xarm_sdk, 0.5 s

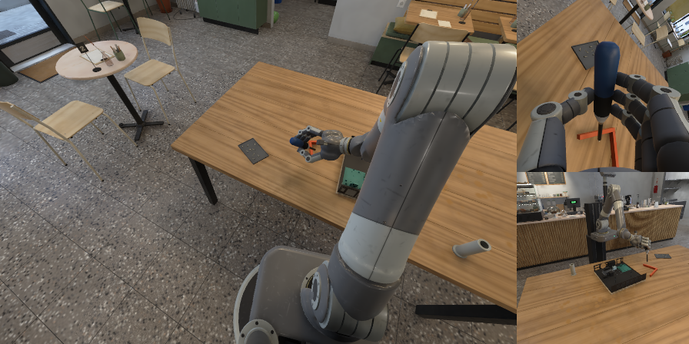R 597 105 162, 38 75 -55, 81 2 59, 26, tips 0 -24 176, 30 24 178, 0 25 177, -30 24 178. Base. Head 12 56. Camera 10 171 788, 55 12 -83, 21 -98 0
arm.set_servo_cartesian([597.3, 104.7, 162.4, 132.8, -36.5, 124.3])
arm.set_gripper_position(143)
arm.move_thumb(0.0, -24.3, 175.6)
arm.move_index(30.3, 24.3, 177.5)
arm.move_middle(0.0, 24.7, 177.3)
arm.move_ring(-30.3, 24.2, 177.8)
base.move(0.0, 0.0, 0.0)
head.move(12.0, 56.0)

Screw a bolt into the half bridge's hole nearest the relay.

arm.set_servo_cartesian([590.3, -16.3, 192.6, 133.5, -49.9, 117.2])
arm.set_gripper_position(58)
arm.move_thumb(0.0, -0.9, 166.3)
arm.move_index(30.3, 13.0, 173.3)
arm.move_middle(0.0, 12.1, 173.7)
arm.move_ring(-30.3, 10.1, 173.2)
